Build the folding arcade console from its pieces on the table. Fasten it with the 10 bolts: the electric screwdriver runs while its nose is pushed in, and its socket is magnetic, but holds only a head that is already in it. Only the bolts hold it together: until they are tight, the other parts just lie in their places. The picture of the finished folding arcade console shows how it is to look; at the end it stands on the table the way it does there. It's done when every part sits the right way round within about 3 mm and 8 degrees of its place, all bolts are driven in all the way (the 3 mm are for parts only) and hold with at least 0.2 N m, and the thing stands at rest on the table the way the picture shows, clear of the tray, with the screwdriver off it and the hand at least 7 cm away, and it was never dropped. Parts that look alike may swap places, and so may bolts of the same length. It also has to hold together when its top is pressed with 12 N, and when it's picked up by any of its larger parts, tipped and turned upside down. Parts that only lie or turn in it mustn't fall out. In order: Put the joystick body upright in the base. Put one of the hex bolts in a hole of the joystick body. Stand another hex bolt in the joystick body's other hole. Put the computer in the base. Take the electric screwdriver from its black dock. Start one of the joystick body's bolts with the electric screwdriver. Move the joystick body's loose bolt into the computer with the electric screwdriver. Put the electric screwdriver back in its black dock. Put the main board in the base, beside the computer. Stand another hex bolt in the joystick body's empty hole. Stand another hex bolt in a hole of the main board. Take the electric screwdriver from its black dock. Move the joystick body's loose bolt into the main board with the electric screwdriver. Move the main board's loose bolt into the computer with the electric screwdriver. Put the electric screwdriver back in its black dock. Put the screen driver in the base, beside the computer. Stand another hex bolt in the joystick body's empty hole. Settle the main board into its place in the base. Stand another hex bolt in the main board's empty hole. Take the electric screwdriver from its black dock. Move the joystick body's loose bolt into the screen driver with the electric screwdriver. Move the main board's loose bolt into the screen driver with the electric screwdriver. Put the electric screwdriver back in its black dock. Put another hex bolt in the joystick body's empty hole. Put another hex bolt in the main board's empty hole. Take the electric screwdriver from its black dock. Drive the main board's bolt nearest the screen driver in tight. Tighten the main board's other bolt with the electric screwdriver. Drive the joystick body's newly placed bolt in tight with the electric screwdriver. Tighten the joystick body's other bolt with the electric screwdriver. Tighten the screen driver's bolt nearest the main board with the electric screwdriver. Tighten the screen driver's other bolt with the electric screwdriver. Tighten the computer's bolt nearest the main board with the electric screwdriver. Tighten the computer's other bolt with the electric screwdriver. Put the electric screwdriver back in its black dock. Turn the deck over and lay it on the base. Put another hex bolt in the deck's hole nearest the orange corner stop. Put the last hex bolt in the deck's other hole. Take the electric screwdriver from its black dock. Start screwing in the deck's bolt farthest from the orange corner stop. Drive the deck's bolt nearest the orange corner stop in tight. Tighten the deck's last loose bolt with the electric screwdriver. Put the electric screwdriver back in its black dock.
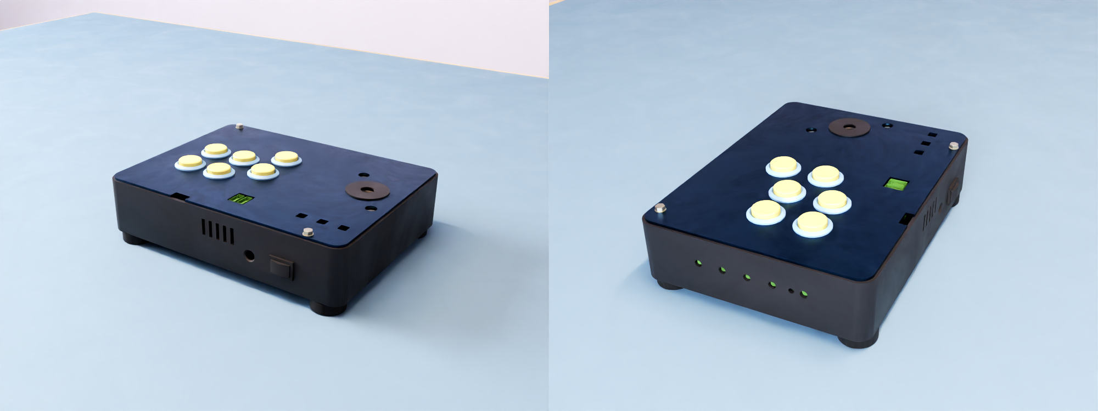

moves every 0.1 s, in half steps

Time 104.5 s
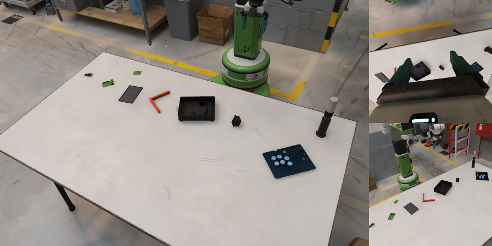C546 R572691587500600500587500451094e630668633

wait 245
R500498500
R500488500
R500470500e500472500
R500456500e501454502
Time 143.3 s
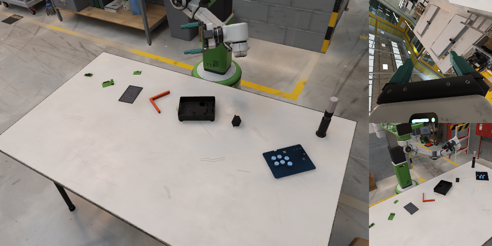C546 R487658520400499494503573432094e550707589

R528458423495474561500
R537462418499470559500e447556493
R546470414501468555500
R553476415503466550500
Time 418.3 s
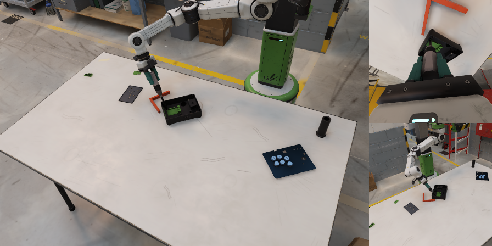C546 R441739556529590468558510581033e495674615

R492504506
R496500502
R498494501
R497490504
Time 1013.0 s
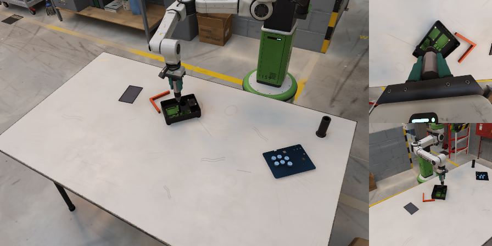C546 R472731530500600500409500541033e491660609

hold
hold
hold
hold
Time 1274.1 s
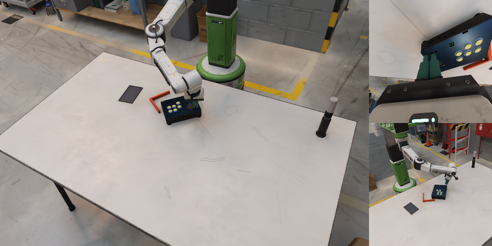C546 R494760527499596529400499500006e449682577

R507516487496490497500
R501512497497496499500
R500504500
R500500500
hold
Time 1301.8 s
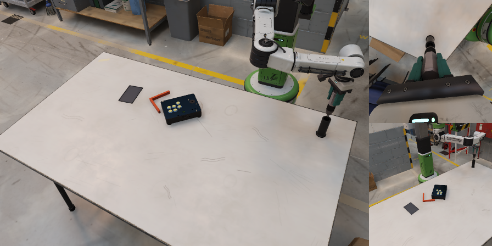C546 R647726488500600501481499598033e565662494

R500412500
R499412498
R492418502500502500500
R471434508500504500500
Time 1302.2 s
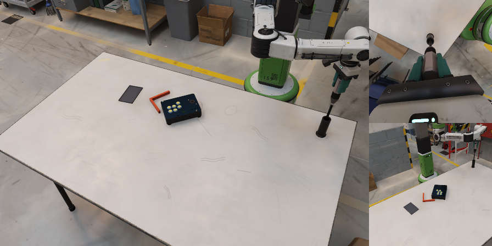C546 R647708488500600501482499598033e565651494

R447454516500508500500
R425480520500510500500e428496521
R412498522500512500500
R404506524500514500500
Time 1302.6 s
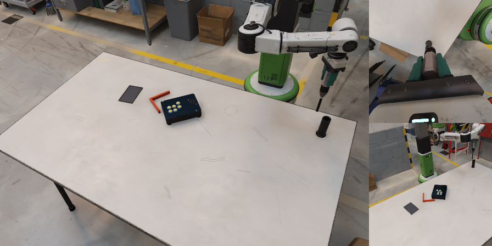C546 R632703491500600500489500599033e550649499

R402506527501516502500
R402504527501516502500
R401506526500514500500
R398506525500514500500e406514570
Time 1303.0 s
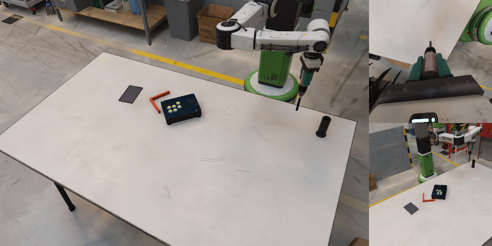C546 R611705497500600500500500600033e529650510

R396504526500516500500
R398504529501516502500
R399506531501514502500
R398508529500514500500
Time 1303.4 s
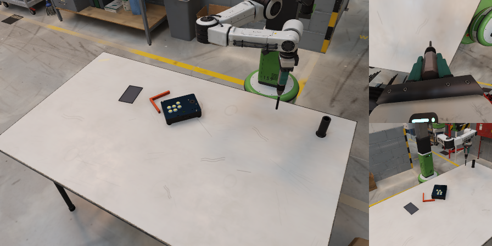C546 R589707503500600500511500599033e511652528

R399506527500516500500
R402504527501516502500
R402506527501514502500e451516610
R399506527500514500500
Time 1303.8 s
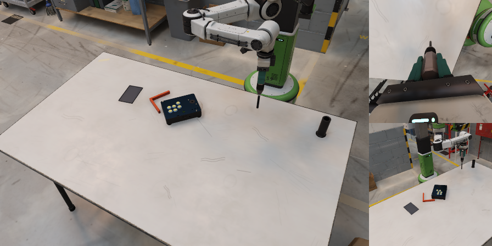C546 R567709509500600500522500597033e497655552

R397504527500516500500
R397502527500516500500
R397506527500516500500
R398506525500516500500
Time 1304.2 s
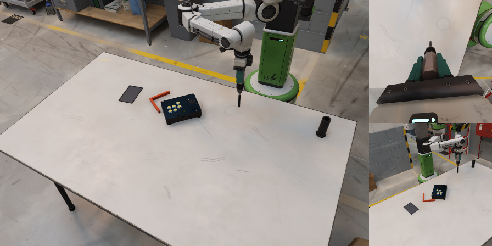C546 R545710514500600500534500594033e492658577

R398506525501514502500
R398508525501514502500
R399506527500516500500
R399506527500516500500
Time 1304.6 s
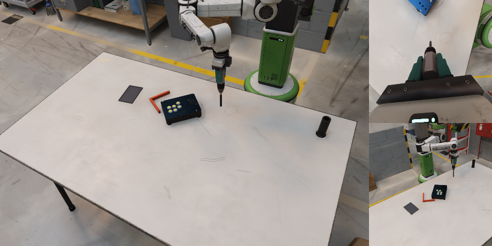C546 R523712520500600500544499590033e492659596

R399506527498514501500
R407506525499514503500
R420504523501512502500
R433504518500510500500
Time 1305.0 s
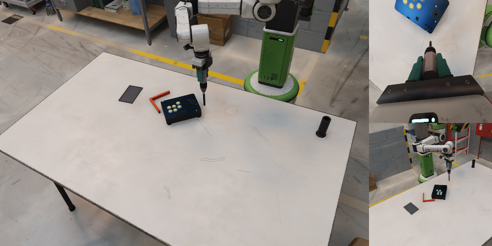C546 R503714525500600500553500585033e494660607

R445504515500508500500
R465508511500506500500
R483508506
R495504503
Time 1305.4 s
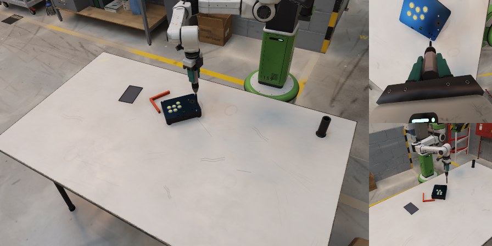C546 R495716528500600500556500583033e495661610

hold
hold
hold
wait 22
R498502501500504500500
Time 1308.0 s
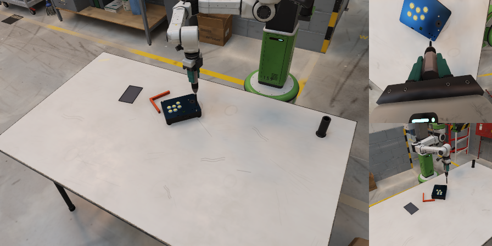C546 R495717528500600500557500582033e495661610

R497512504500510500500
R496522506500514500500
R496528506500516500500
R496528506500516500500
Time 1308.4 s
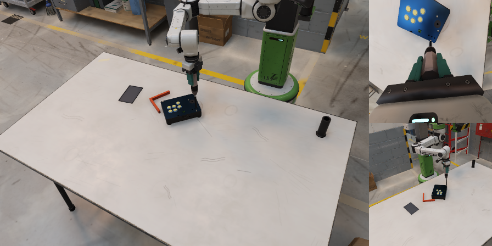C546 R494722529500600500565500576033e495664611

R497522504500510500500
R500512500
R502506499
hold
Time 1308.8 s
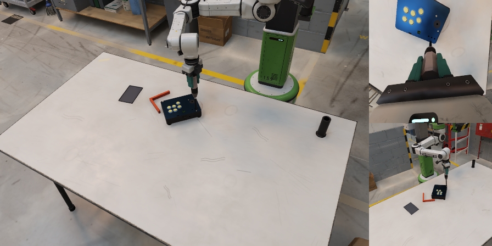C546 R494725529500600500567500574033e495666611

R500500500
hold
R501500502
hold
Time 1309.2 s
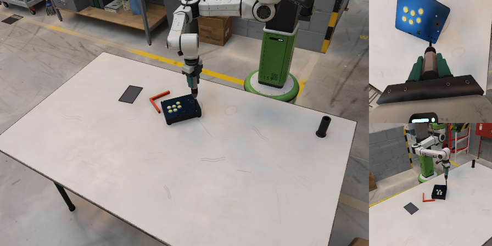C546 R494726529500600500567500574033e495666611

R501500502
R500500500
R500500500
R500500500500494500500
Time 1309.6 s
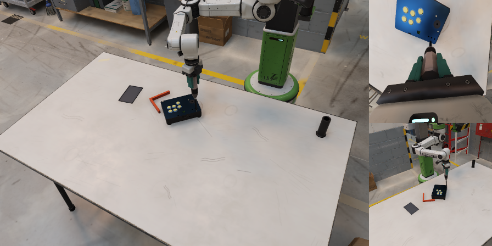C546 R494726529500600500567500575033e495667611

R500500500500476500500
R500500500500462500500
R502498499500456500500
R502498499500456500500
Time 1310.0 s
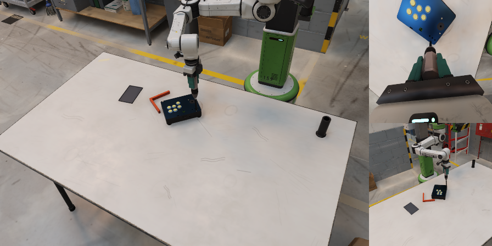C546 R494726529500600500544500590033e495666611

R502498499500456500500
R501498502500456500500
R500496500500456500500
R500496500500456500500
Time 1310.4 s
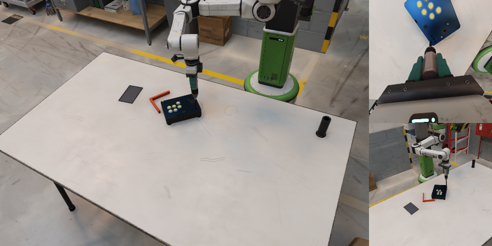C546 R494726529500600500512500599033e495665611

R500496500500456500500
R500498500500456500500
R500498500500456500500
R502498499500456500500
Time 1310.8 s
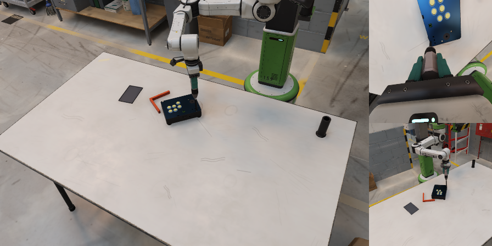C546 R494726529500600500479500598033e495665611

R501496502500456500500
R501496502500456500500
R500498500500456500500
R500498500500456500500e500506500
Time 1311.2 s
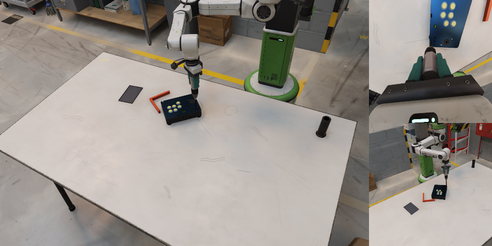C546 R494726529500600500448500586033e495664611

R500496500500456500500
R501496502500456500500
R502496499500456500500
R500498500500456500500
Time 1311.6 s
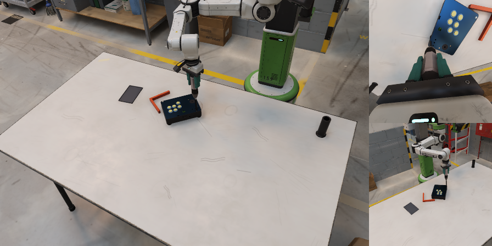C546 R494726528500600500423500564033e495664611

R500496500500456500500
R501496502500456500500
R503498501500456500500
R500498500500456500500
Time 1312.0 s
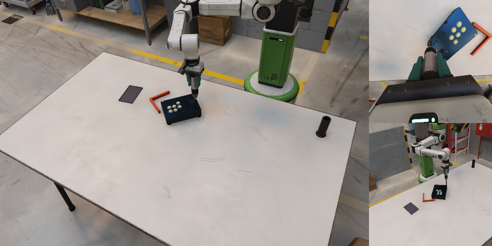C546 R494726529500600500407500536033e495664611

R500498500500456500500
R502498499500456500500
R502496499500456500500
R502496499500464500500
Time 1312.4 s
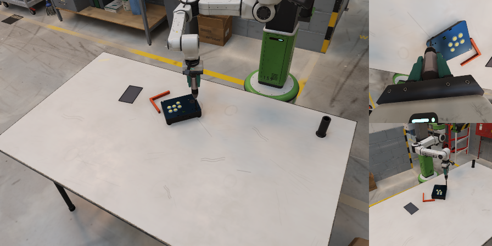C546 R494726528500600500400500504033e495663611

R499498498500480500500
R499498498
hold
hold
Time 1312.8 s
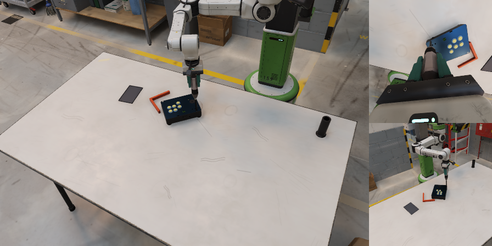C546 R494726528500600500400500498033e495663611

hold
hold
R501496502
hold
hold
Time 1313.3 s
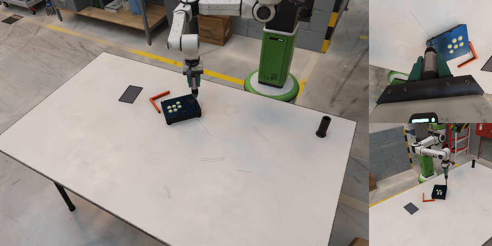C546 R494726528500600500400500498033e495663611

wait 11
R500500500
R499504503
hold
R500504500
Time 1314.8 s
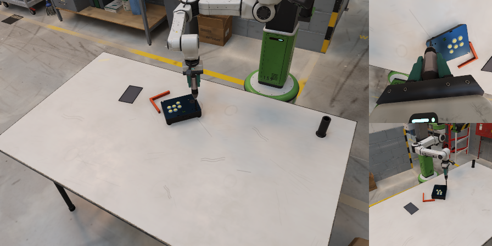C546 R494727529500600499400500499033e495663611

R500506500
hold
R501506502
hold
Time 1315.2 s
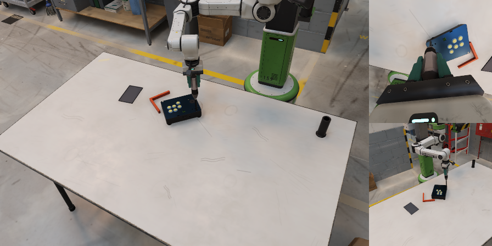C546 R494727529500600500400500498033e495664611

R501506502
hold
hold
hold
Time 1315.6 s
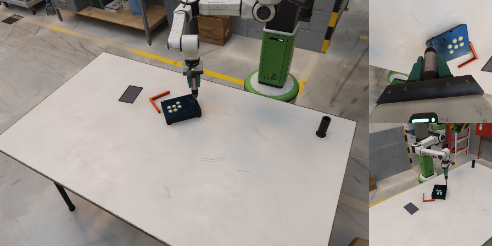C546 R494727529500600500400500498033e495664611

hold
R500504500
R500502500
R500500500
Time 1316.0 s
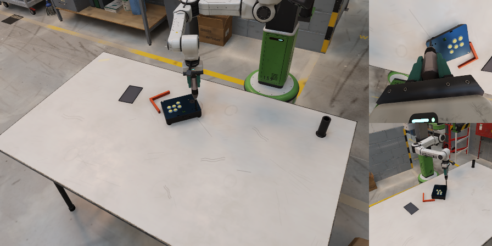C546 R494727529500600500400500498033e495664611

R500500500
R500500500
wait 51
R500502500
R502504499
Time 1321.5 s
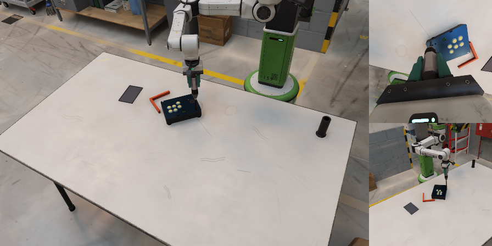C546 R494727528500600500400500499033e495663611

R507504496502500504500
R516502492505500509500
R525502487508500516500
R532506484512500519500
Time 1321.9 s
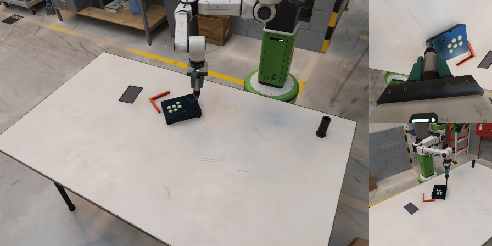C546 R498727526491599505400491498033e494661607

R539508480514500524500
R545512477515500526500
R545514477517500525500e492492405
R538514478516500523500
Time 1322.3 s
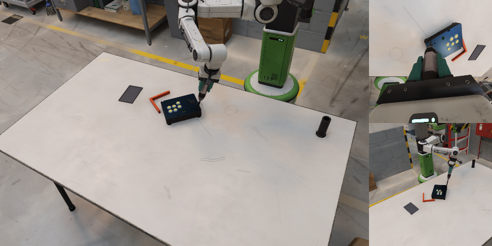C546 R506729522471594516404471496033e492656589

R530512485512500519500
R520510490508500512500
R511506495503500505500
R504500498
